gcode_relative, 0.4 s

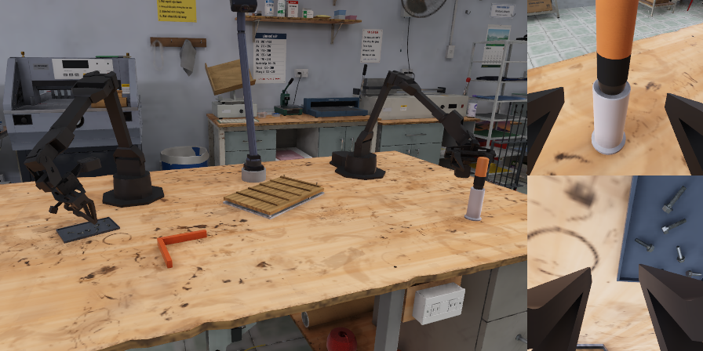R 363 -583 816, -19 48 -86, -89 -45 -5, 29. L 548 558 898, 77 -54 -34, -58 -82 0, 63. Camera 1417 -471 1230, -90 33 -29, 34 94 1

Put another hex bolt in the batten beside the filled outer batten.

T1 G91 G1 X-33.3 Y-64.2 Z-5.1 A3.2 B4.5 C-15.5 S29.8
